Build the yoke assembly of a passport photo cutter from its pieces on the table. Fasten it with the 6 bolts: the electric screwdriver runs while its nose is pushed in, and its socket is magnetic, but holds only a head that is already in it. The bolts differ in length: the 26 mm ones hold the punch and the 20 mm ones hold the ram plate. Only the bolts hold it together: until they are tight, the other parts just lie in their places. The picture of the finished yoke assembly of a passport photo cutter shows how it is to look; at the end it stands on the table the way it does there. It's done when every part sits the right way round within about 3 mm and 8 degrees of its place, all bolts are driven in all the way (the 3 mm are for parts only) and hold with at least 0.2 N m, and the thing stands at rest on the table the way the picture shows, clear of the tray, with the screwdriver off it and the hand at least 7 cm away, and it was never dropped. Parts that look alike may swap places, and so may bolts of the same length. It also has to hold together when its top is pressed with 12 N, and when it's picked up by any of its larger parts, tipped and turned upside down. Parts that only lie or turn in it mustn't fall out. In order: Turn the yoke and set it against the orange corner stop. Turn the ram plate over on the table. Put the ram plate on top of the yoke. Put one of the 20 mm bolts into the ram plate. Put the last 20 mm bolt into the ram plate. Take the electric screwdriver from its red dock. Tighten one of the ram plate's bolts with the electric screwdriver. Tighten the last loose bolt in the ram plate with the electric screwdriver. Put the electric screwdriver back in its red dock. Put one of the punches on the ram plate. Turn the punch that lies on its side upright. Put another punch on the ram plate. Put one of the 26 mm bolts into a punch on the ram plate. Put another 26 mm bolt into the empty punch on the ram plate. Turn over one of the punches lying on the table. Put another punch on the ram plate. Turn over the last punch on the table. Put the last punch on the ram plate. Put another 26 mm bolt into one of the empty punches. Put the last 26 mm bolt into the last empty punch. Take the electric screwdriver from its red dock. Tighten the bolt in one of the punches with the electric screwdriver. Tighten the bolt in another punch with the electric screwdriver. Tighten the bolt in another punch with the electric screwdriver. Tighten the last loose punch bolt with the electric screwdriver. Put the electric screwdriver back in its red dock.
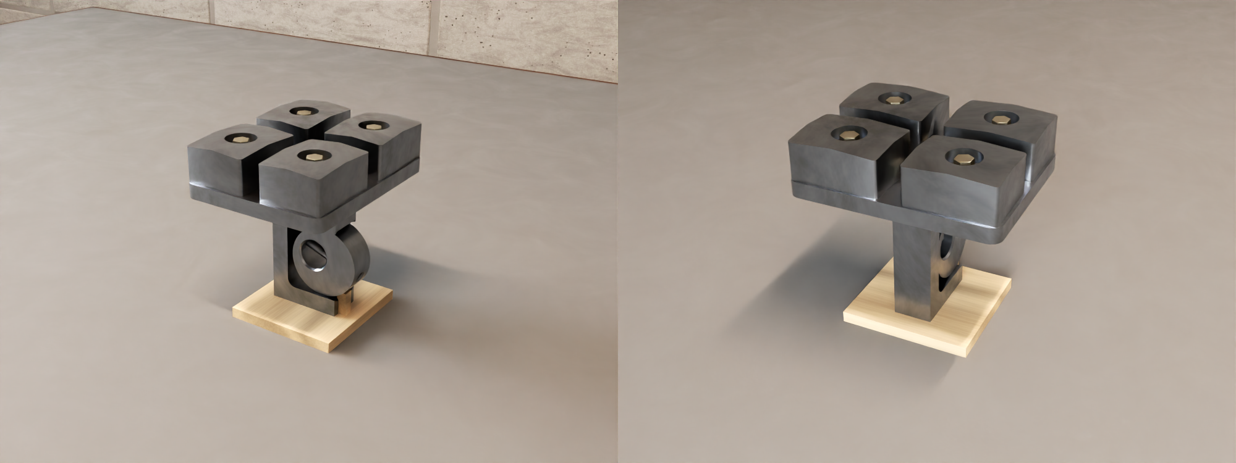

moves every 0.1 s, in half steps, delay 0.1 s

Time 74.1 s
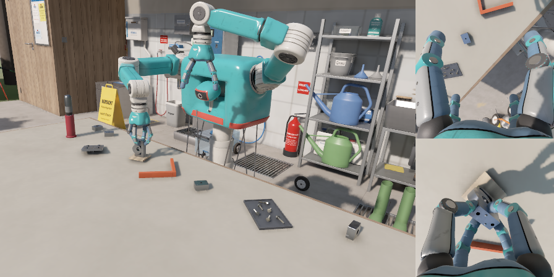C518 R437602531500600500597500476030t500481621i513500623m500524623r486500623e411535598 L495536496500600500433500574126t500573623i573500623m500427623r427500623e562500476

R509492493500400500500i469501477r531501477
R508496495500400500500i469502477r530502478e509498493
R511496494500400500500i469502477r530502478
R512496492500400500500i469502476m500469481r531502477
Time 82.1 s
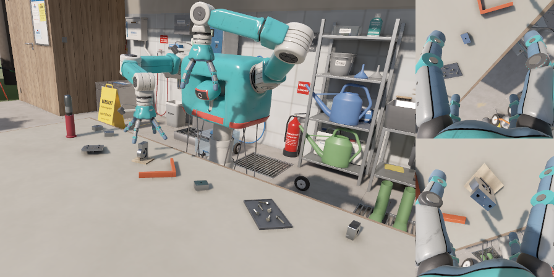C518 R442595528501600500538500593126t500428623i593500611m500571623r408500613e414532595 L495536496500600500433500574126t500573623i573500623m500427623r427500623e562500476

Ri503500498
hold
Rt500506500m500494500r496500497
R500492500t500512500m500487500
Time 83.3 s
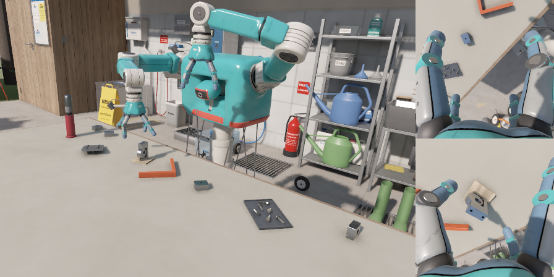C518 R430592530501600500555500583089t500446624i594500611m500548624r404500609e411530598 L495536496500600500433500574126t500573623i573500623m500427623r427500623e562499476

R406516515500546500500t500496499i503500497m500513500r499500499
R405516513500546500500t500482500r497500497
R407516513500546500500
R409516514500546500500
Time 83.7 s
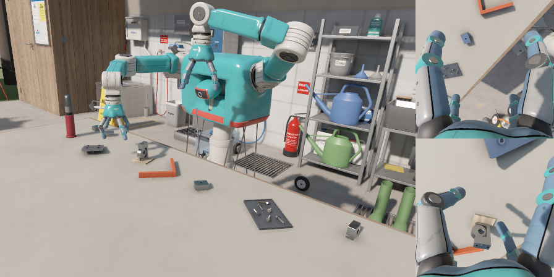C518 R409596532501600500581499559077t500452624i594500610m500542624r405500610e406532604 L495536496500600500433500574126t500573623i573500623m500427623r427500623e562499476

R412516511499546502500
R421518510499540502500i501500499
R439522509499532502500
R467526507500518500500
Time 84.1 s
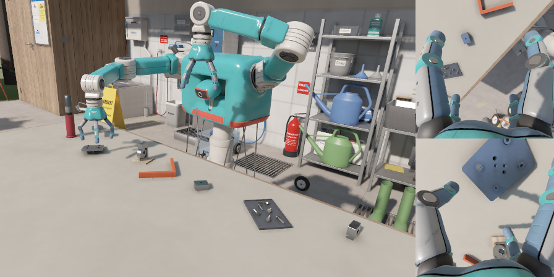C518 R391600534501600500595499531094t500446623i596500609m500553623r404500608e406536605 L495536496500600500433500574126t500573623i573500623m500427623r427500623e562499476

R490524503
R502512501
R502502501499500502500
hold
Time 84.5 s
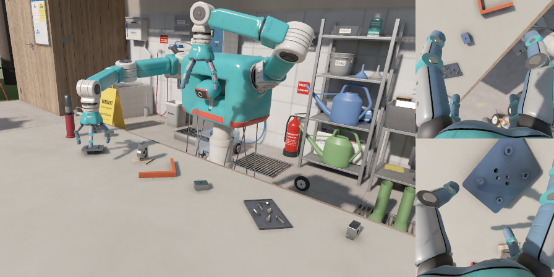C518 R388605535501600500597499526094t500446623i596500608m500554623r404500608e407539604 L495536496500600500433500574126t500573623i573500623m500427623r427500623e562499476

hold
R502496501
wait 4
R496506505
R490514509500498500500
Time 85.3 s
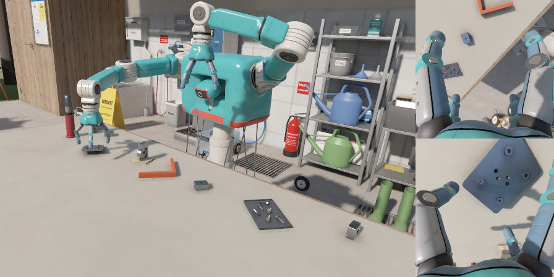C518 R388605535501600499597500526094t500446623i596500608m500554623r404500608e407539604 L495536496500600500433500574126t500573623i573500623m500427623r427500623e562499476

R490524509
R493528508
R496526505e501510498
R497520501
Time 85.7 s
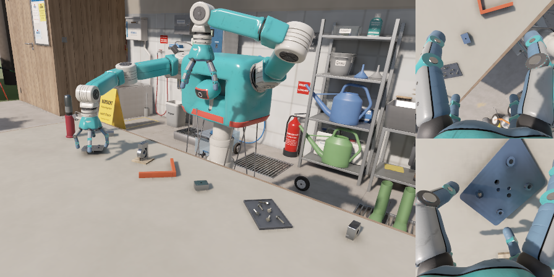C518 R386611536501600500596499527094t500446623i596500608m500554623r404500608e407542604 L495536496500600500433500574126t500573623i573500623m500427623r427500623e562499476

R498510499
R502504501
hold
hold
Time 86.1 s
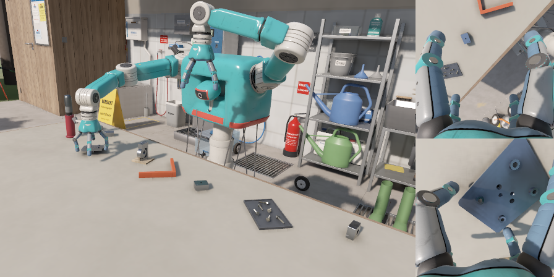C518 R385614536501600499596499527094t500446623i596500608m500554623r404500608e407543604 L495536496500600500433500574126t500573623i573500623m500427623r427500623e562500476

hold
Rt500506500m500495500
hold
Rm500495500
Rm500495500
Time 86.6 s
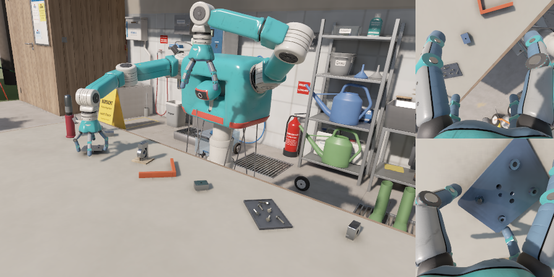C518 R385614536501600500596500527084t500452623i596500608m500550623r404500608e407543604 L495536496500600500433500574126t500573623i573500623m500427623r427500623e562500476

Rm500495500
Rm500495500
Rt500502500m500499500
R499498502t500503500
Rt500505500
Rt500505500
Rt500502500m500496500
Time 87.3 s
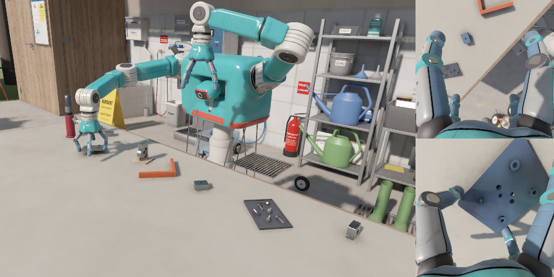C518 R385614536501600499596500527079t500455623i596500608m500548623r404500608e407544604 L495536496500600500433500574126t500573623i573500623m500427623r427500623e562500476

Rt500507499i498500502m500486499r503500502
Rt500513498i496500504m500478497r505500504
Rt500515498i495500504m500477496r505500504
Rt500516497i495500504m500476495r505500504
Ri495500504r505500504
Ri495500504r506500504
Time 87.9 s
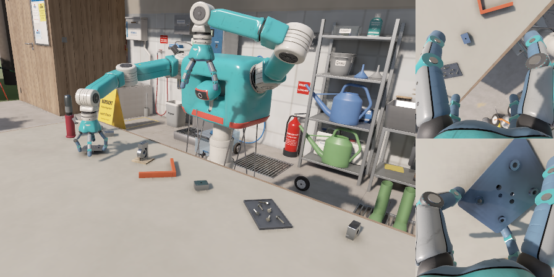C518 R385614536501600500596499527076t500456623i592500612m500545623r409500612e407544604 L495536496500600500433500574126t500573623i573500623m500427623r427500623e562500476

Ri494500504r506500504
Ri494500504r506500504
R500488504i494500504r506500503
R501476509i494500503r506500503
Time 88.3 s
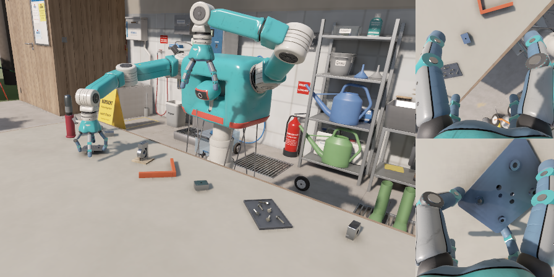C518 R385614536501600499596500527076t500456623i586500617m500545623r415500617e407544604 L495536496500600500433500574126t500573623i573500623m500427623r427500623e562500476

R499464515i495500503r506500503
R497460520
R496458522i496500502r503500502
R495462524i497500501r503500502
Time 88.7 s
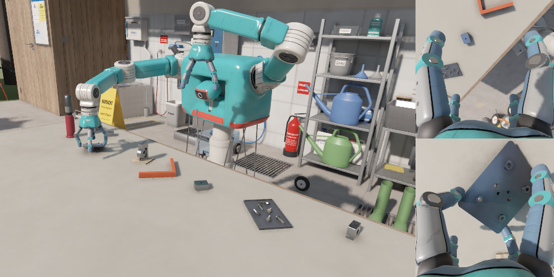C518 R385608539500600499596500527076t500456623i580500620m500545623r422500620e404540608 L495536496500600500433500574126t500573623i573500623m500427623r427500623e562500476

R494464526
R494466528i498500501
R495470530
R494474532
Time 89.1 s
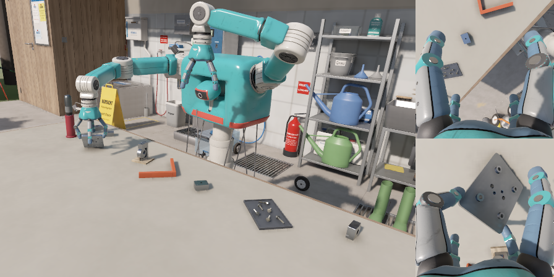C518 R383602544501600499596500527076t500456623i577500621m500545623r424500622e400536614 L495536496500600500433500574126t500573623i573500623m500427623r427500623e562500476

R493476534
R493480536i499500500m500477496
R492484538e486484535
R492486538
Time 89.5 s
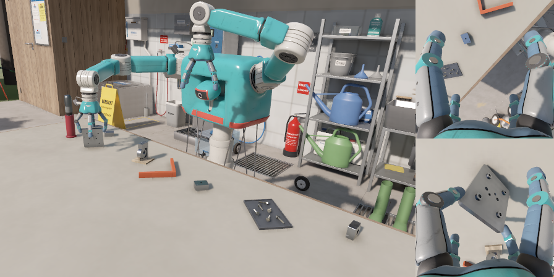C518 R381597551501600499596500527076t500456623i576500622m500545623r425500622e396533622 L495536496500600500433500574126t500573623i573500623m500427623r427500623e562500476

R494486532
R496482522
R501482503
R505486481
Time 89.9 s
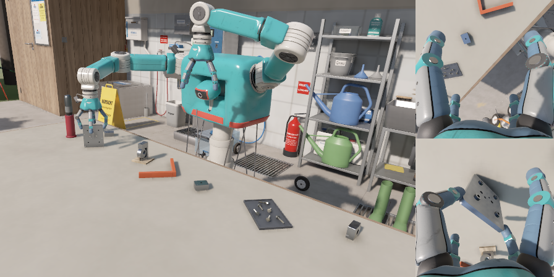C518 R380596558501600500596499527076t500456623i575500622m500545623r425500622e394531628 L495536496500600500433500574126t500573623i573500623m500427623r427500623e562499476

R507496477
R504504489
R498506510
R494502528
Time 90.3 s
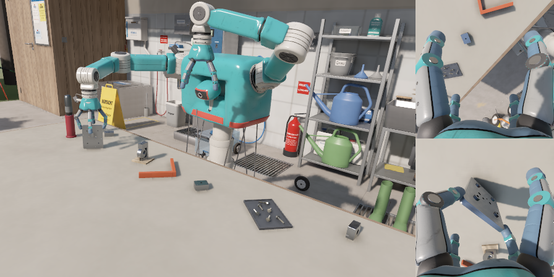C518 R380596554501600500596499527076t500456623i575500622m500545623r425500622e395532625 L495536496500600500433500574126t500573623i573500623m500427623r427500623e562499476

R492502538
R490506541
R489508539
R491512535
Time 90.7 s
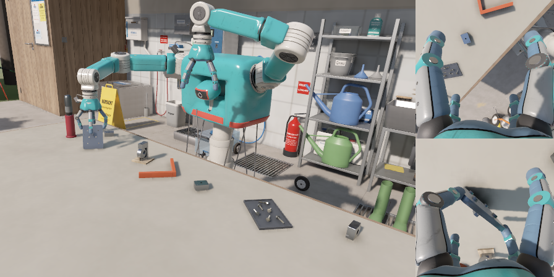C518 R378597561501600499596499527076t500456623i575500622m500545623r425500622e393532631 L495536496500600500433500574126t500573623i573500623m500427623r427500623e562499476

R491516533
R491518533
R493520529e496504522
R494524528
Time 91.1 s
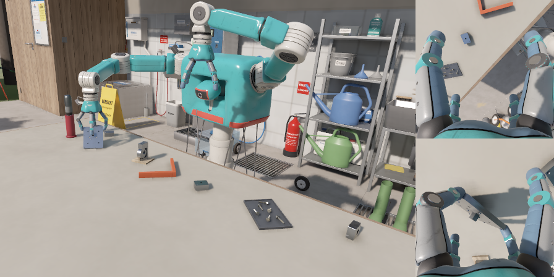C518 R376601568501600499596500527076t500456623i575500622m500546623r425500622e392534638 L495536496500600500433500574126t500573623i573500623m500427623r427500623e562499476

R495524524
R495526524
R497530520
R498532516
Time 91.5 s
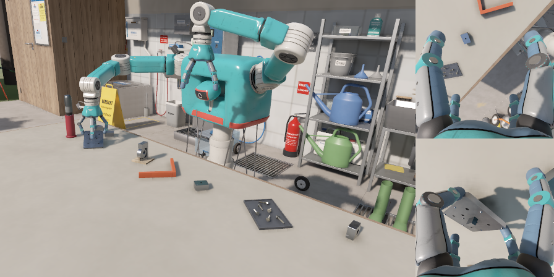C518 R375608573501600499596500527076t500456623i575500622m500546623r425500622e391536642 L495536496500600500433500574126t500573623i573500623m500427623r427500623e562500476

R498528512
R499526508
R500516504
R501506503
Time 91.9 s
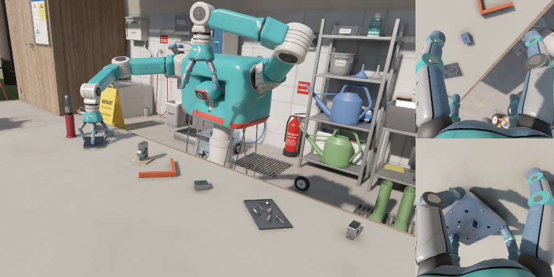C518 R374615576501600499596500527076t500456623i575500622m500546623r424500622e391539643 L495536496500600500433500574126t500573623i573500623m500427623r427500623e562500476

hold
hold
hold
hold
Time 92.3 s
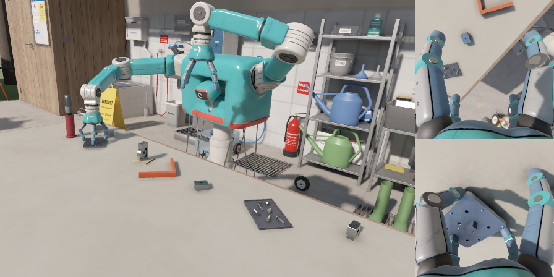C518 R374616576501600498596500527076t500456623i575500622m500546623r423500621e391540644 L495536496500600500433500574126t500573623i573500623m500427623r427500623e562500476

R502504501t500508499m500488499r501500500
Rt500499500m500500501r500500501
Rt500498500m500501500r500500501
Rt500497501m500502500r501500500
Rt500498500r500500499
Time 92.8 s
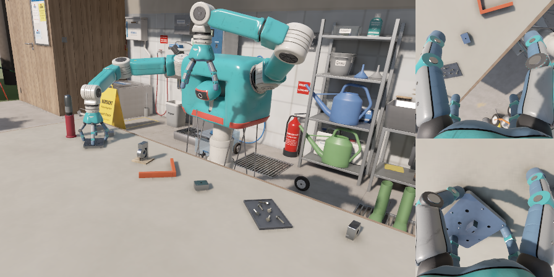C518 R374616576501600498596500527080t500454623i575500622m500547624r421500621e391540644 L495536496500600500433500574126t500573623i573500623m500427623r427500623e562500476

hold
R503494503t500502500m500501500r502500501
R504476501t500504500
R505458487
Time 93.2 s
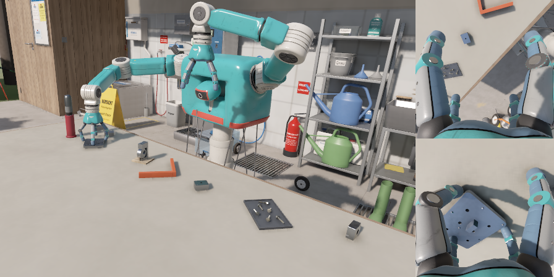C518 R374616576501600498596500527082t500453623i575500622m500548624r421500620e391540644 L495536496500600500433500574126t500573623i573500623m500427623r427500623e562500476

R511448461t500501500i504500498m500503500r498500499e503474465
R514452452t500496500i512500493m500505500r490500494
R512466458t500493500i514500492r487500492
R509482476t500493500i512500493r486500491
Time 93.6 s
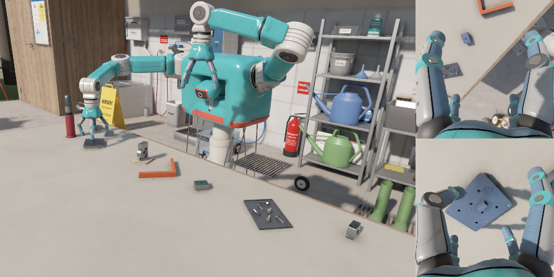C518 R376607570500600499596500527082t500455624i578500620m500551624r420500620e392535638 L495536496500600500433500574126t500573623i573500623m500427623r427500623e562499476

R504488491t500495500i509500494r489500492
Rt500497500i507500495
Ri506500495r496500497
Rt500499499i505500496
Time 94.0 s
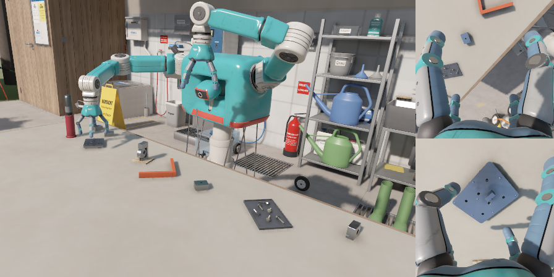C518 R377605566501600500596500527092t500448624i591500612m500554624r406500610e392535635 L495536496500600500433500574126t500573623i573500623m500427623r427500623e562499476

Rr499500499
Rt500499500
hold
Ri499500501
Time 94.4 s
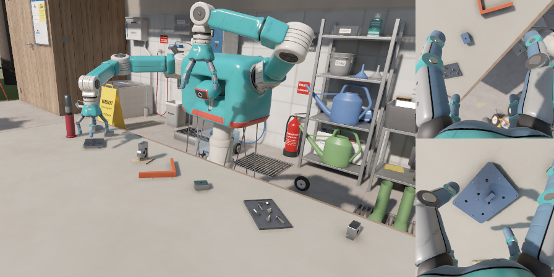C518 R377605566501600500596500527093t500447623i596500608m500554624r405500610e392535635 L495536496500600500433500574126t500573623i573500623m500427623r427500623e562499476

Rt500495501i495500505m500505501r502500502
Rt500489501i487500510m500511501r510500507
Rt500487501i480500513m500516500r517500510
Rt500489500i481500511m500514499r518500510
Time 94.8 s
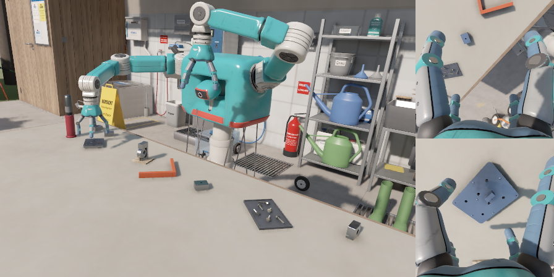C518 R377605566501600500596500527109t500439624i589500615m500561625r412500615e392535635 L495536496500600500433500574126t500573623i573500623m500427623r427500623e562499476

Rt500491499i488500506
Ri496500501m500504499
Ri501500499
Ri503500498
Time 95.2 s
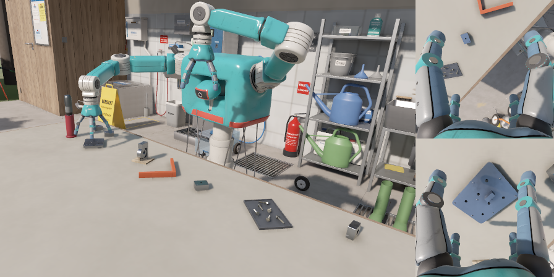C518 R377605566501600500596500527126t500428624i569500626m500572623r426500623e392535635 L495536496500600500433500574126t500573623i573500623m500427623r427500623e562499476

Ri504500497
Ri504500497
R502500501t500504500i501500497m500497500r503500500
R502508501t500510503i489500502m500485505r516500505
R502514501t500525505i465500503m500462505r538500505
R501514498t500539501i443500494m500441496r559500496
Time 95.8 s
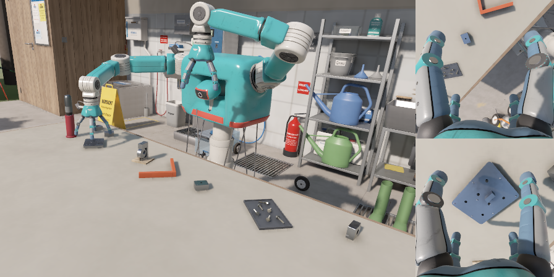C518 R377606566501600500596499527124t500431624i566500626m500569624r431500624e392535635 L495536496500600500433500574126t500573623i573500623m500427623r427500623e562499476

R501510498t500535499i448500491m500447492r552500492
Rt500521495i470500489m500470490r530500490
Rt500481497i529500498m500528498r472500498
Rt500472498i546500502m500545502r455500502
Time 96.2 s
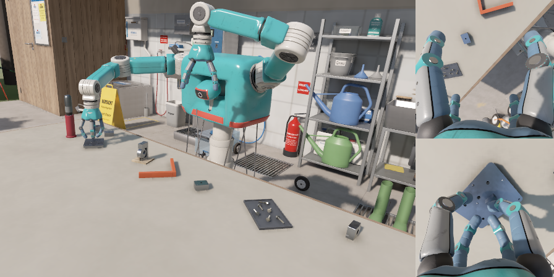C518 R377609566501600500596499527029t500470625i512500621m500513621r487500621e392537635 L495536496500600500433500574126t500573623i573500623m500427623r427500623e562499476

Rt500466498i551500502m500551502r450500502
Rt500479498i533500499m500533499r467500499
hold
hold
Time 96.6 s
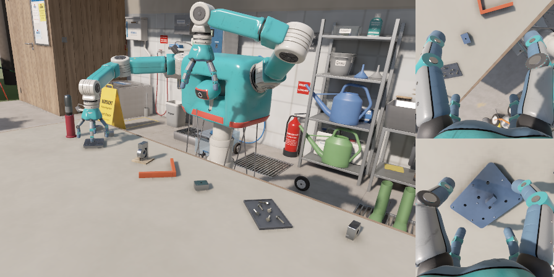C518 R377609566501600500596500527111t500437623i561500624m500561624r439500624e392537635 L495536496500600500433500574126t500573623i573500623m500427623r427500623e562499476

hold
R501504503
R501518503
R501530503
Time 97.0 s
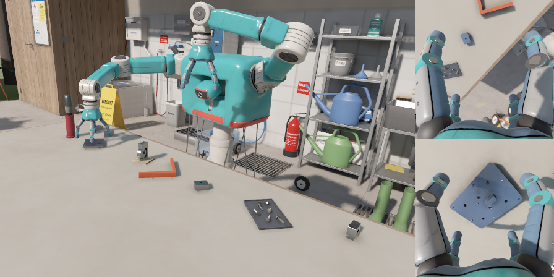C518 R377609566501600499596500527121t500432623i567500623m500567623r432500623e392537635 L495536496500600500433500574126t500573623i573500623m500427623r427500623e562499476

R501530503
R501522503
R501510503
R502502501
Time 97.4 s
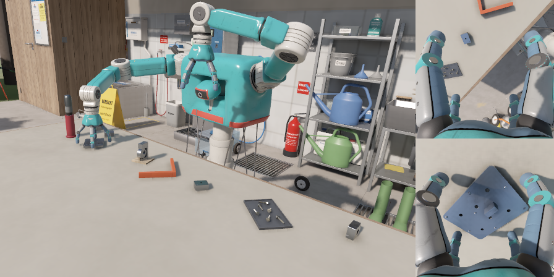C518 R377616566501600500596499526122t500432623i567500623m500567623r432500623e393541634 L495536496500600500433500574126t500573623i573500623m500427623r427500623e562499476

hold
hold
Rt500504500i497500500m500497500r503500500
Rt500506500i495500500m500495500r505500500
R500496500
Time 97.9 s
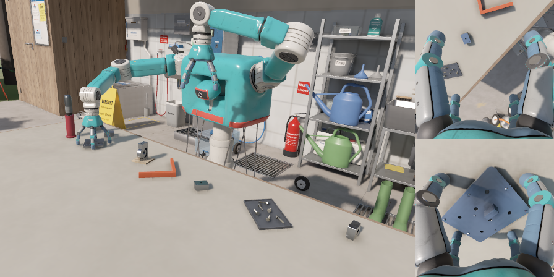C518 R377617566501600500596500527118t500434623i566500623m500566623r434500623e393542634 L495536496500600500433500574126t500573623i573500623m500427623r427500623e562499476

Rt500503500i496500500m500495500r504500500
Rt500502500i496500500m500495500r504500500
Rt500502500i496500500r504500500
Rt500503500i496500500m500495500r505500500
Rt500503500i496500500m500495500r505500500
Rt500503500i496500500m500495500r505500500
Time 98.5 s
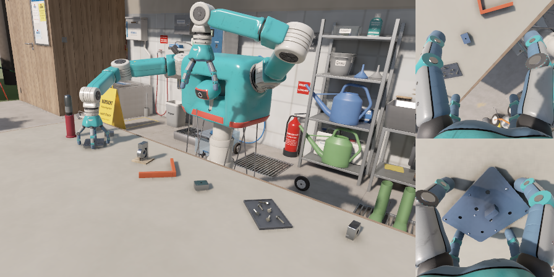C518 R377617566501600500596500527103t500441623i558500623m500557623r441500623e393542634 L495536496500600500433500574126t500573623i573500623m500427623r427500623e562499476

R501496503t500503500i495500500m500495500r499500500
Rt500503500i501500500m500495500r499500500
Rt500503500i501500500m500495500
Rt500504500m500495500
Rm500495500
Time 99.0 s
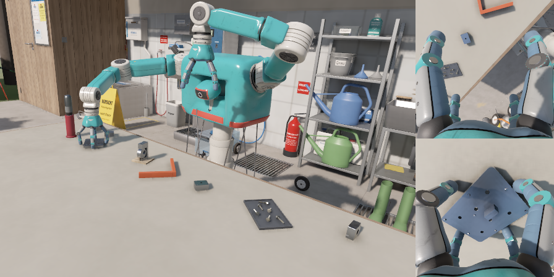C518 R377617566501600500596500527092t500445623i557500623m500550623r441500623e393542634 L495536496500600500433500574126t500573623i573500623m500427623r427500623e562499476

Rt500503500m500495500
Rt500503500m500495500
Rm500499500
Rt500502500
Rt500502500
Rt500503500i491500500m500491499r510500501
Rt500512499i477500499m500477496r524500500
Rt500521497i463500495m500465490r538500496
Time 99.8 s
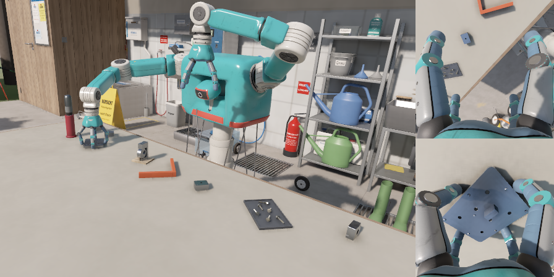C518 R377617566501600500596500527082t500451623i557500623m500546623r441500623e393542634 L495536496500600500433500574126t500573623i573500623m500427623r427500623e562499476

Rt500523496i459500493m500462487r543500493
hold
Rm500463488
hold
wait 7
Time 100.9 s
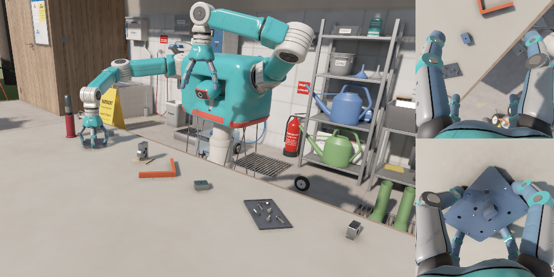C518 R377617566501600499596500527075t500455623i554500623m500544623r444500623e393542634 L495536496500600500433500574126t500573623i573500623m500427623r427500623e562499476

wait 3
R500492500
R499478502
R505462498500496500500
R525448484500488500500
R550444470500480500500e500470483
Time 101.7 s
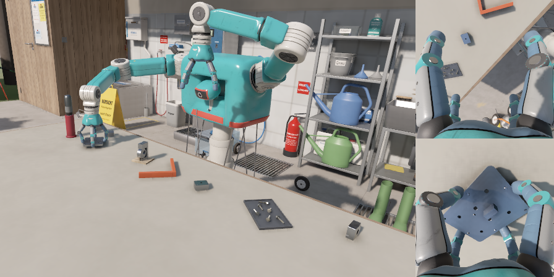C518 R377614566501600500596499528075t500454623i554500623m500543623r444500623e393540634 L495536496500600500433500574126t500573623i573500623m500427623r427500623e562499476

R569454460500472500500
R580464454500468500500
R585468451500468500500
R588468450500468500500e514486452
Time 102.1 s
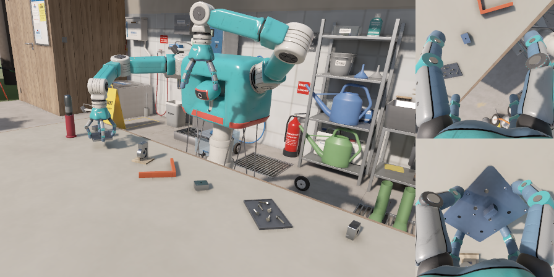C518 R390606558501600500589499546075t500454623i554500623m500543623r444500623e394536629 L495536496500600500433500574126t500573623i573500623m500427623r427500623e562500476

R586470450500466500500
R583470451498466499500
R580466449498466499500
R580468449500468500500
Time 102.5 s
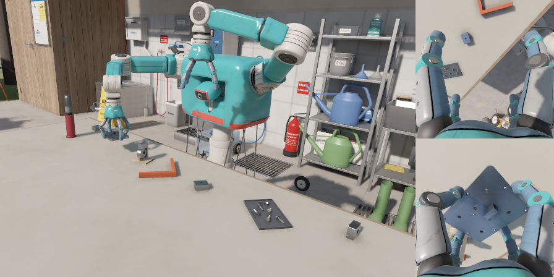C518 R409600548501600500575500566075t500454623i554500623m500543623r444500623e397533618 L495536496500600500433500574126t500573623i573500623m500427623r427500623e562500476

R582470448499468502500e535486438
R583474451499466502500
R583474453500466500500
R579476456498470499500
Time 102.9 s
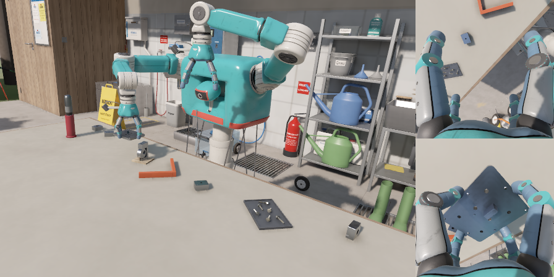C518 R426595537500600500556500583075t500454623i554500623m500543623r444500623e405531605 L495536496500600500433500574126t500573623i573500623m500427623r427500623e562500476

R564490462498476499500
R544506474500482500500e530502467
R521516489
R507516498
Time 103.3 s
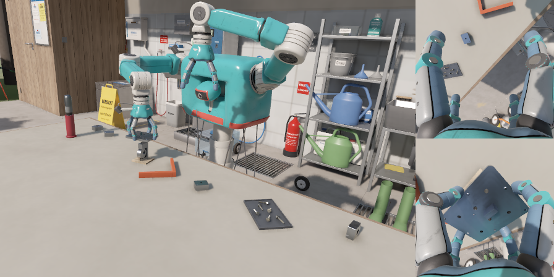C518 R440594529501600500539500592075t500454623i554500623m500543623r444500623e413531595 L495536496500600500433500574126t500573623i573500623m500427623r427500623e562500476

R499508502
hold
R502494501
hold
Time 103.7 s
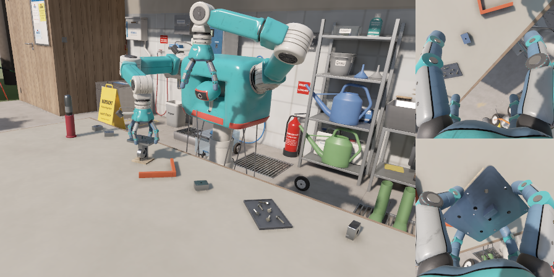C518 R440597528501600500539500592075t500454623i554500623m500543623r444500623e414533595 L495536496500600500433500574126t500573623i573500623m500427623r427500623e562500476

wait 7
R501496503
R501498503499500502500
R501498503
R502496501
